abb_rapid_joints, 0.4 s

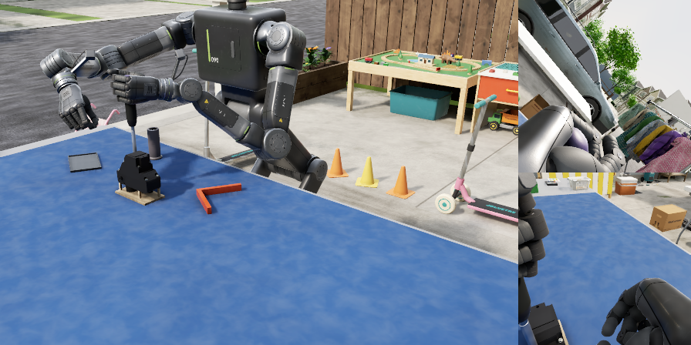R joints 75 15 -57 56 95 -70 -5, 592 5 954, -36 37 -85, 71 71 1, 0, tips 18 37 106, 18 57 108, 7 43 73, -10 40 66, -21 39 59. L joints 27 13 -26 116 4 -32 106, 545 15 1089, 44 -89 11, -88 -45 -12, 0, tips 35 -63 103, 20 -36 69, 5 -35 69, -9 -31 64, -23 -33 58. Torso joints 272. Base. Camera 1397 1328 1423, -69 -62 -38, -66 75 0
T_ROB_R: MoveAbsJ [75.3,15.5,-57.0,56.0,94.7,-69.6,-5.0], vmax, fine, tool0;
T_ROB_R: g_MoveTo 0.0;
T_ROB_R: Set_thumb [17.7,36.6,106.0];
T_ROB_R: Set_index [18.4,57.4,107.7];
T_ROB_R: Set_middle [6.6,43.2,73.5];
T_ROB_R: Set_ring [-9.5,40.4,66.0];
T_ROB_R: Set_little [-21.4,39.1,59.4];
T_ROB_L: MoveAbsJ [26.8,12.9,-26.3,116.4,4.1,-32.3,106.4], vmax, fine, tool0;
T_ROB_L: g_MoveTo 0.0;
T_ROB_L: Set_thumb [35.5,-63.3,103.0];
T_ROB_L: Set_index [19.8,-36.3,69.1];
T_ROB_L: Set_middle [5.3,-34.7,69.1];
T_ROB_L: Set_ring [-9.4,-31.0,64.4];
T_ROB_L: Set_little [-22.6,-32.6,58.5];
Set_torso [271.7];
Set_base [0.0,0.0,0.0];

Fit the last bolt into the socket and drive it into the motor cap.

T_ROB_R: MoveAbsJ [75.3,15.4,-57.0,55.9,94.7,-69.6,-5.0], vmax, fine, tool0;
T_ROB_R: Set_thumb [17.7,37.0,106.0];
T_ROB_R: Set_index [18.6,56.5,107.6];
T_ROB_R: Set_middle [6.6,43.0,73.2];
T_ROB_R: Set_ring [-9.5,40.2,65.4];
T_ROB_R: Set_little [-21.2,38.9,59.0];
T_ROB_L: MoveAbsJ [25.6,12.8,-26.4,115.8,3.7,-30.8,106.0], vmax, fine, tool0;
T_ROB_L: Set_thumb [34.8,-65.6,102.3];
T_ROB_L: Set_index [21.6,-45.4,55.2];
T_ROB_L: Set_middle [5.1,-44.7,60.2];
T_ROB_L: Set_ring [-9.4,-41.0,54.4];
T_ROB_L: Set_little [-22.1,-39.7,49.4];
Set_base [0.0,0.1,0.0];
